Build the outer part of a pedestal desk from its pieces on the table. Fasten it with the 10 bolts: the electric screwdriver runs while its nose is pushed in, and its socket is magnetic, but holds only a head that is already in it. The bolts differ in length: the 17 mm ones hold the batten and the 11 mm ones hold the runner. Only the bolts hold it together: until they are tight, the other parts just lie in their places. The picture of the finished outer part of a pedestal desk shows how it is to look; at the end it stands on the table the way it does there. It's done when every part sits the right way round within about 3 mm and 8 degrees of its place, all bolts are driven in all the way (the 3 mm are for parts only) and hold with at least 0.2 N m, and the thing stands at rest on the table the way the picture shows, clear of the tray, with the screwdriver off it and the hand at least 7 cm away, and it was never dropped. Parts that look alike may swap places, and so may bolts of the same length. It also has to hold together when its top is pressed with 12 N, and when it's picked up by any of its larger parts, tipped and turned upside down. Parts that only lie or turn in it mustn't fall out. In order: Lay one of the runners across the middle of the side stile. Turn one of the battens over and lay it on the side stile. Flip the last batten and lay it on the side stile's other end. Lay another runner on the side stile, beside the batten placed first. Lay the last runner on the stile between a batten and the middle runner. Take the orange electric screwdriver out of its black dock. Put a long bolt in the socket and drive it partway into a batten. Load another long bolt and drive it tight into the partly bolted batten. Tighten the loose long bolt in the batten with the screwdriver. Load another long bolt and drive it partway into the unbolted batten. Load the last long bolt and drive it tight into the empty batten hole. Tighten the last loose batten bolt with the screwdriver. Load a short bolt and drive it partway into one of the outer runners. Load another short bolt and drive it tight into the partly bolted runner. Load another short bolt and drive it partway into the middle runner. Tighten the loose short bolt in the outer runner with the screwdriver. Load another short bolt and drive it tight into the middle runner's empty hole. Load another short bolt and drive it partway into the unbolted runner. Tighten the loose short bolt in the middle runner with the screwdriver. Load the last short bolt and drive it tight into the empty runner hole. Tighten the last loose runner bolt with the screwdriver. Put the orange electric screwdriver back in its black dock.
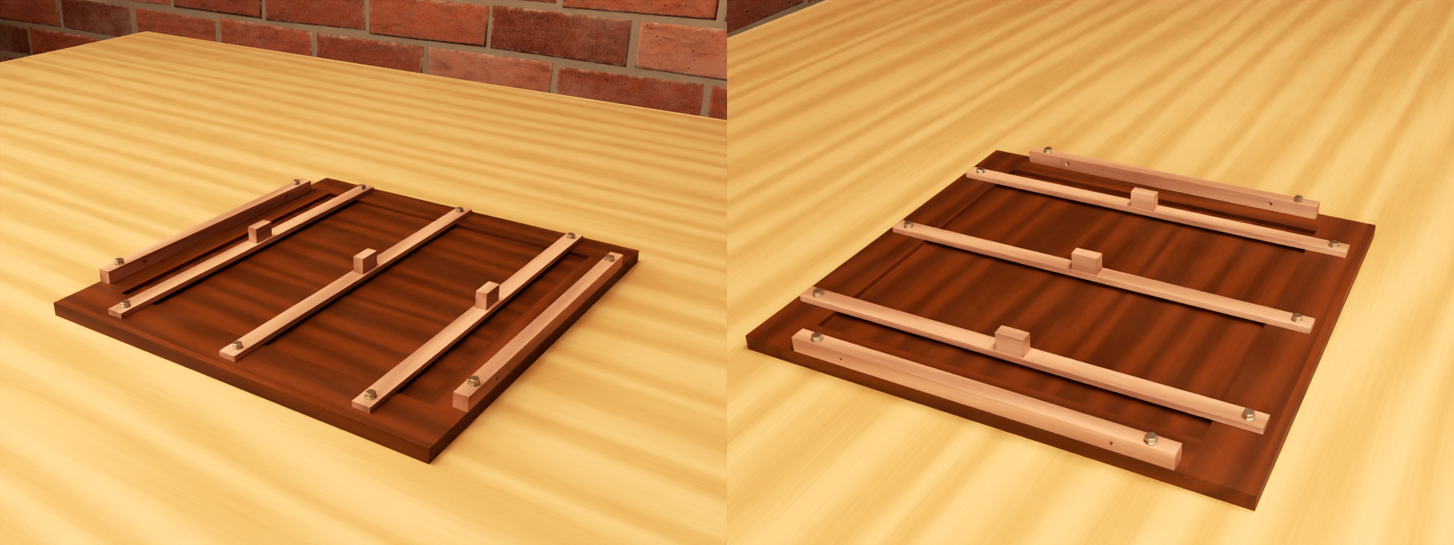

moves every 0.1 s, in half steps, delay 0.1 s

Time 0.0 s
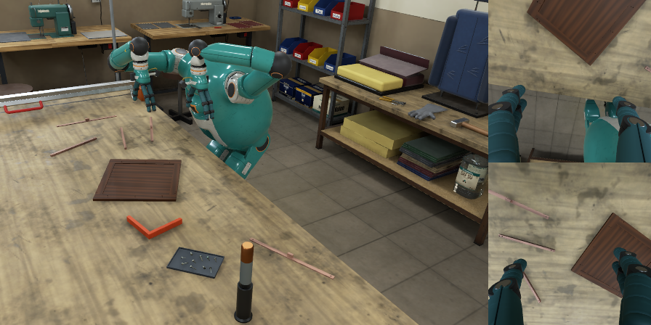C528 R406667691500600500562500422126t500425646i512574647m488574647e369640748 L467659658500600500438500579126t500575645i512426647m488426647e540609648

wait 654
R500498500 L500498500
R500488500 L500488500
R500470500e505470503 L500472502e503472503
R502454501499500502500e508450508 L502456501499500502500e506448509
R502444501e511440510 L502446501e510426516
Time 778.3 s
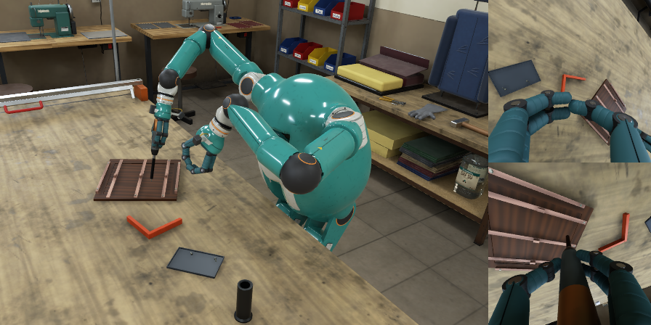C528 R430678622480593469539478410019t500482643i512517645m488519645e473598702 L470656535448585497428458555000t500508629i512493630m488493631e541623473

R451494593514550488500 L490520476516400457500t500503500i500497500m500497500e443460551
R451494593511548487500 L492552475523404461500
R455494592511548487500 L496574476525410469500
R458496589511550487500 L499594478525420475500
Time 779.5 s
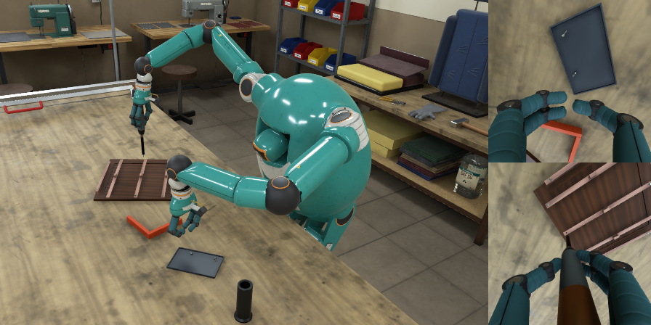C528 R409679665490599498460494408019t500482643i512517645m488519645e475593701 L468710523503599514444514418007t500513629i512488631m488489631e533647481

L501544498506486500500
L498520500
L500506502500498500500
hold
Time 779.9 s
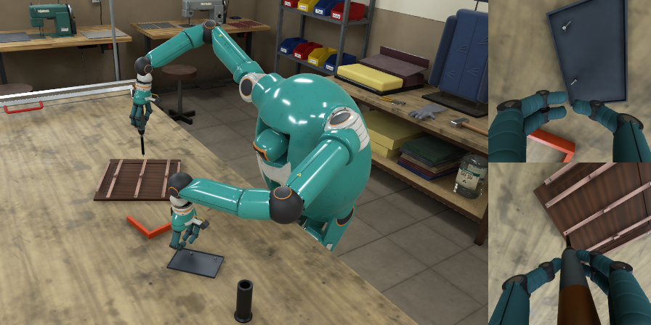C528 R409679665490599498461494408019t500482643i512517645m488519645e475593701 L468716523502599517449516415007t500513629i512488631m488489631e534650481

hold
hold
hold
hold
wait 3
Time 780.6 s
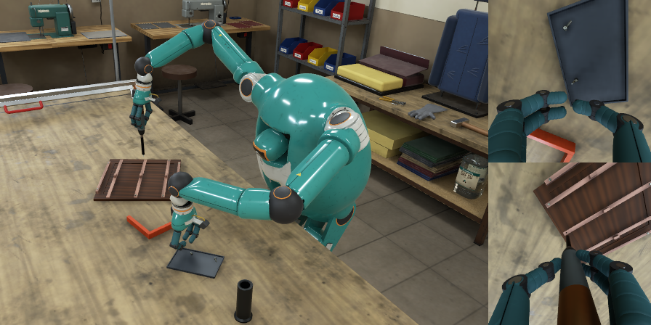C528 R409679665490599498461494408019t500482643i512517645m488519645e475593701 L468716523502599517449516415007t500513629i512488631m488489631e534650481

hold
hold
hold
hold
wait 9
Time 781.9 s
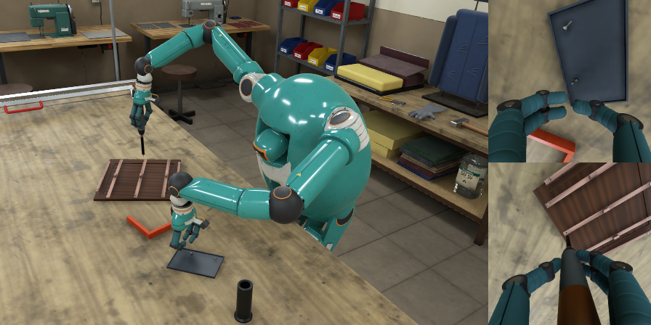C528 R409679665490599498461494408019t500482643i512517645m488519645e475593701 L468716523502599517449516415007t500513629i512488631m488489631e534650481

hold
R504502501
R511508501
R510512500
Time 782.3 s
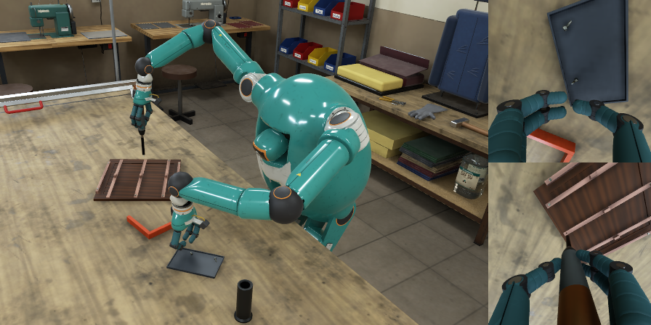C528 R410680665490599499461495408019t500482643i512517645m488519645e476593701 L468716523502599517449516415007t500513629i512488631m488489631e534650481

R504510499
R502506500
hold
hold
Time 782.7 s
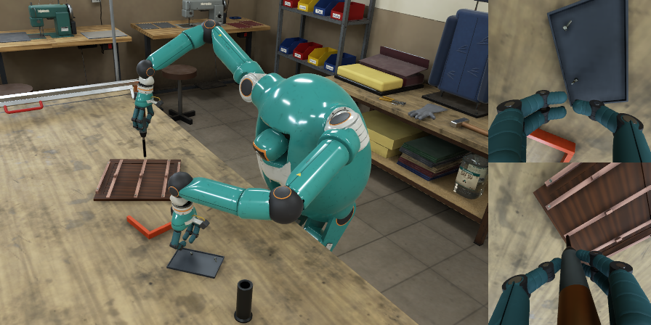C528 R411682665490599498461494408019t500482643i512517645m488519645e476593701 L468716523502599517449516415007t500513629i512488631m488489631e534650481

R500498500
hold
hold
hold
R500498500
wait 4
Rt500526487
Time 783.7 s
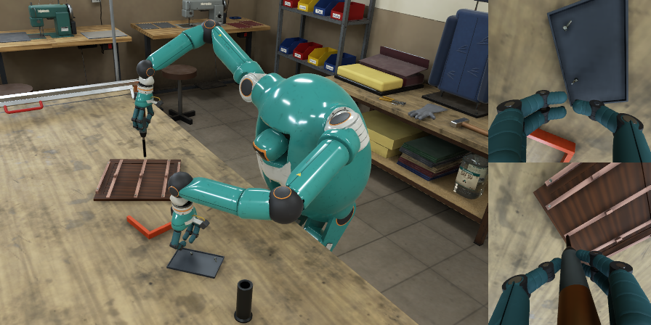C528 R411682665490599498461494408019t500482643i512517645m488519645e476593701 L468716523502599517449516415007t500513629i512488631m488489631e534650481

hold
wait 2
R502502500
R502506500
hold
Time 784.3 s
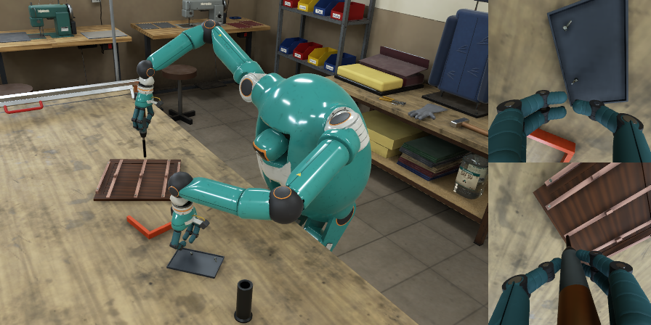C528 R411683665490599498461494408019t500482643i512517645m488519645e475593701 L468716523502599517449516415007t500513629i512488631m488489631e534650481

R500502502
R500502502
R500502500
hold
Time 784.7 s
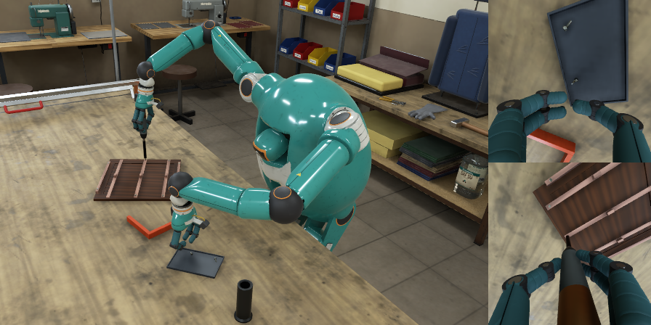C528 R411683665490599498461494408019t500482643i512517645m488519645e475594701 L468716523502599517449516415007t500513629i512488631m488489631e534650481

hold
R500498500
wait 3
R500500500
R502502500
R502504500
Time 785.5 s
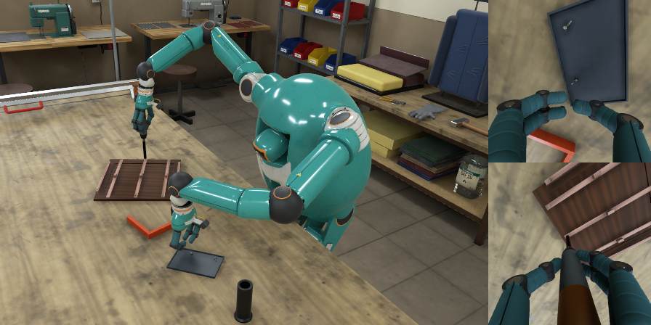C528 R411684665490599498461494408019t500482643i512517645m488519645e475594701 L468716523502599517449516415007t500513629i512488631m488489631e534650481

R502504500
hold
R500500500
hold
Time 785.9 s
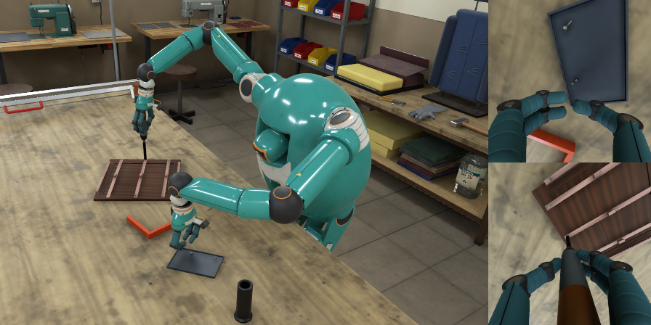C528 R411685665490599498461494408019t500482643i512517645m488519645e475594701 L468716523502599517449516415007t500513629i512488631m488489631e534650481

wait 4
R500500500
R500502500
hold
R502504500
R502502500
hold
R500502500
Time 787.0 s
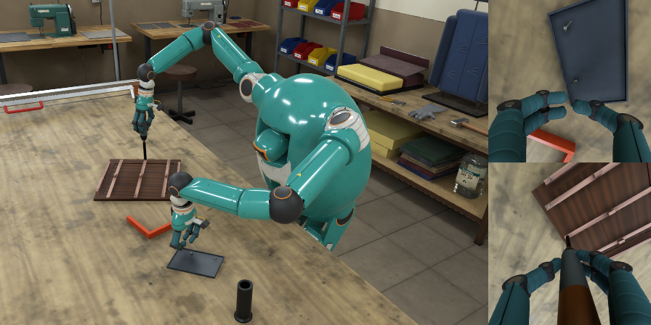C528 R411685665489599499461494408019t500482643i512517645m488519645e475594701 L469716523502599517449516415007t500513629i512488631m488489631e534650481

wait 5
R496500501
R494500501
R498500499
R501498496
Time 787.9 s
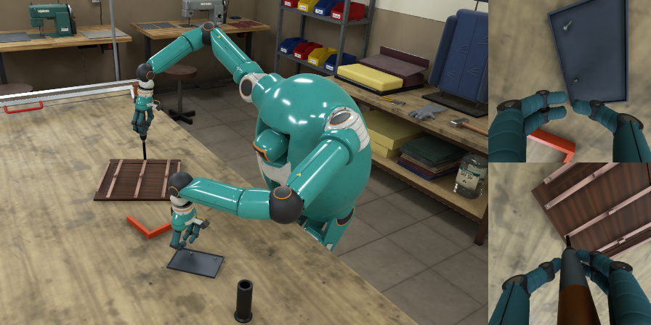C528 R411685665490599498461494408019t500482643i512517645m488519645e474595701 L468716523502599517449516415007t500513629i512488631m488489631e534650481

R503498497
R506498500
R503500503
R499500504
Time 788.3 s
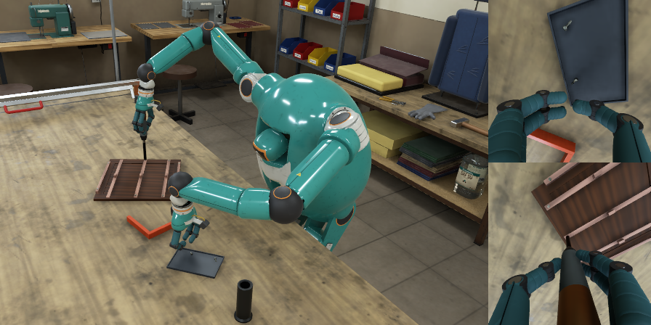C528 R411685665489599499461494408019t500482643i512517645m488519645e475594701 L468715523502599517449516415007t500513629i512488631m488489631e534650481

R497500503
R498500499
hold
R501500498
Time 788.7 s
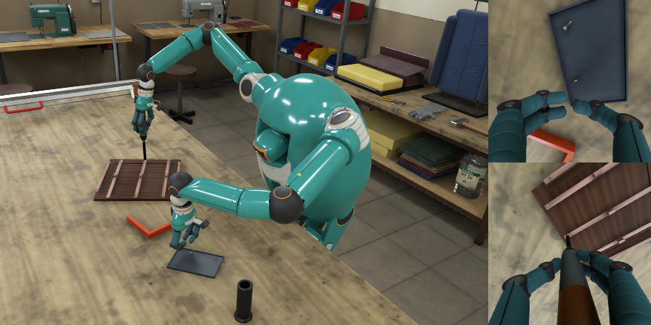C528 R411685665490599498461494408019t500481643i512517645m488519645e475595701 L468716523502599517449516415007t500513629i512488631m488489631e534650481

hold
hold
hold
R500500502
hold
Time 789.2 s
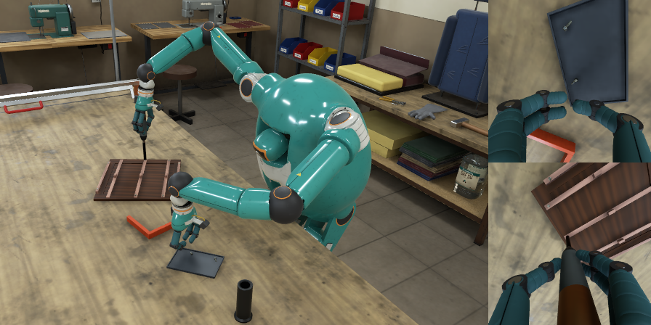C528 R411685665489599499461494408019t500482643i512517645m488519645e475595701 L468716523502599517449516415007t500513629i512488631m488489631e534650481

R500500500
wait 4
R500504500
R500510500
R500514500
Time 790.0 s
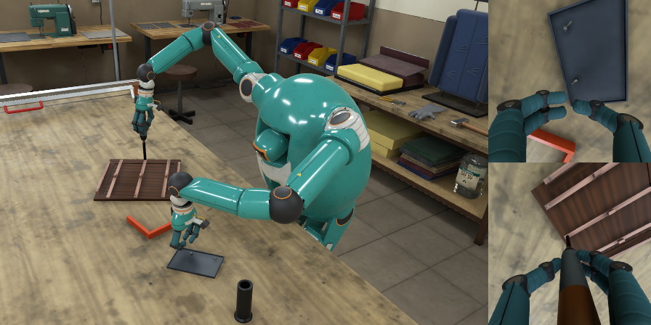C528 R411685665489599498461494408019t500482643i512517645m488519645e475595701 L469715523502599517449516415007t500513629i512488631m488489631e534650481

R500518500
R500518502
R502520501
R500522502
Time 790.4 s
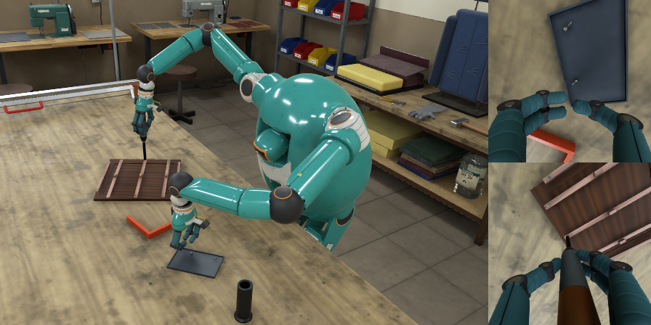C528 R411686665489599499461494408019t500482643i512517645m488519645e474596701 L469716523502599517449516415007t500513629i512488631m488489631e534650481

R500524502t500527486m500478491
hold
hold
R500524502
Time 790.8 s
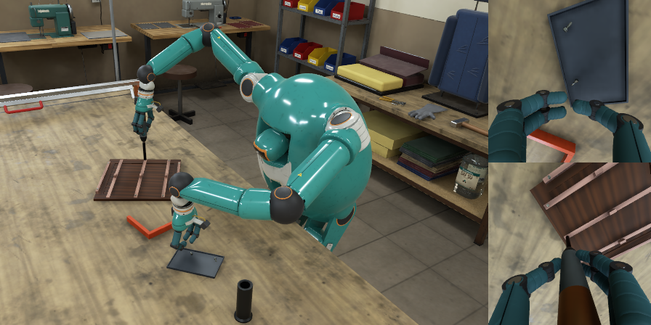C528 R411686665489599499461495408019t500482643i512517645m488519645e474596701 L469716523502599517449516415007t500513629i512488631m488489631e534650481

hold
hold
R502524501
R502526501
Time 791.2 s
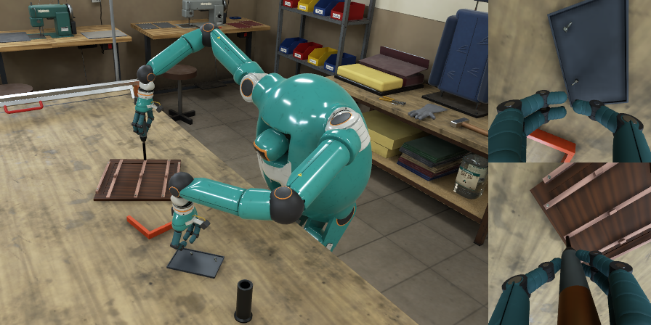C528 R411687665489599499461495408019t500482643i512517645m488519645e474597701 L469716523502599517449516415007t500513629i512488631m488489631e534650481

hold
hold
hold
hold
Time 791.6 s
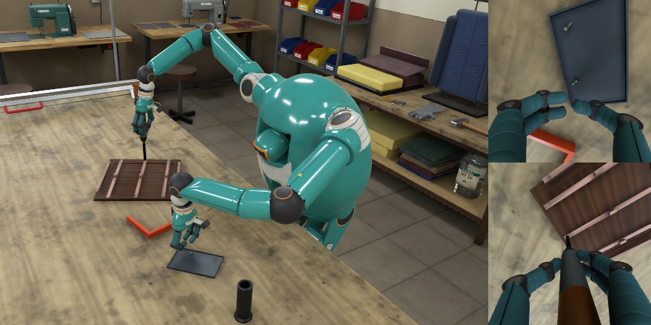C528 R411687664489599499461495408019t500482643i512517645m488519645e474597701 L469716523502599517449516415007t500513629i512488631m488489631e534650481

hold
hold
hold
R500526502
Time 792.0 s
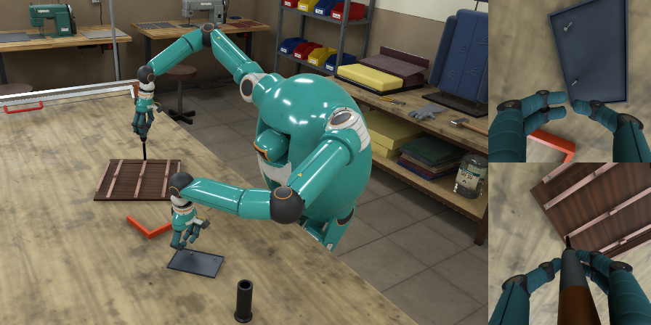C528 R411687664489599499461495408019t500482643i512517645m488519645e474597701 L469716523502599517449516415007t500513629i512488631m488489631e534650481

hold
hold
hold
hold
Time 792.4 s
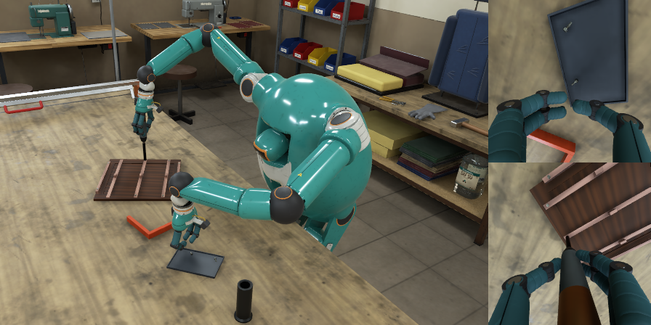C528 R411687664489599499461495408019t500482643i512517645m488519645e474597701 L469715523502599517449516415007t500513629i512488631m488489631e534650481

hold
R500526502
hold
L498504499500500502500
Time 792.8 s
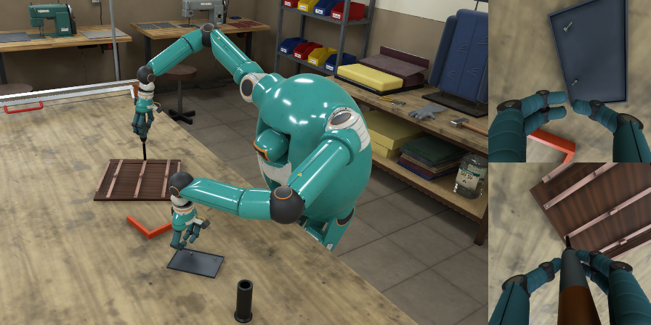C528 R411687664489599499461495408019t500482643i512517645m488519645e473597701 L469715523502599517449516415007t500513629i512488631m488489631e534650481

L500508498
L503510497502500501500
L503510495503500503500
R503526503 L501510496
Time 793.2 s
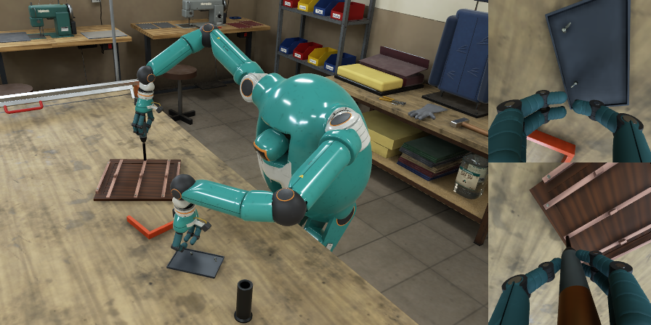C528 R411687664489599499461495408019t500482643i512517645m488519645e473597701 L470717522500598518449516415007t500513629i512488631m488489631e536652480

L501510498502500501500
R500526502 L504510499502500501500
L504510499501500504500
L501512498
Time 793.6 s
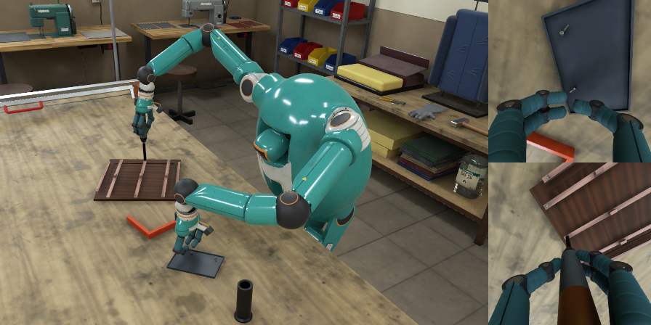C528 R411687664489599499461495408019t500482643i512517645m488519645e473597701 L471719522498598520449516416007t500513629i512488631m488489631e539653479

L500512498
L498512500
L499512502
R501526504 L499510502
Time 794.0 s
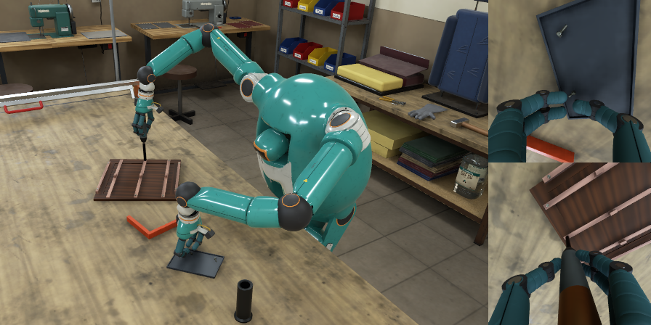C528 R411687664489599499461495408019t500481643i512517645m488519645e473597701 L471721521497598520449516416007t500513629i512488631m488489631e539654479

L496508501
L496506501
L498506500
L498508500
